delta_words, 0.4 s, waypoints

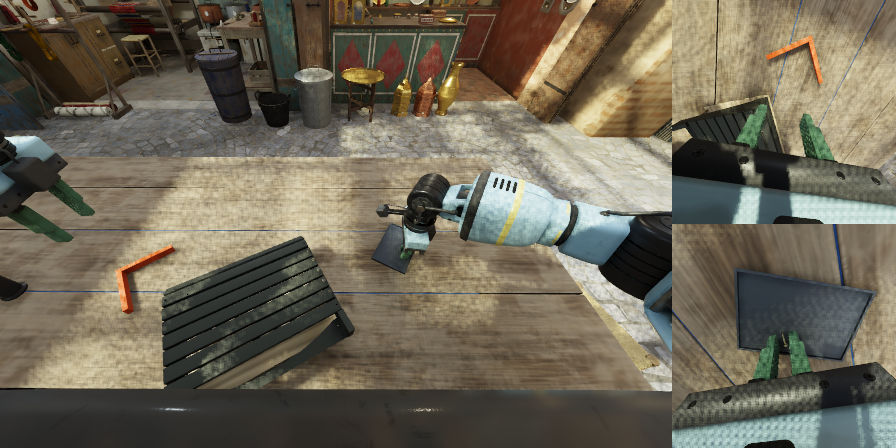R 191 523 339, 0 100 0, 14 0 99, 15. L -437 282 240, 0 100 0, -6 0 100, 46. Base. Head 0 50. Camera 538, 0 77 64, 100 0 0

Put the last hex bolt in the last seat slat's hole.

R right 0 close 15 L near 1 B500499500 E500500
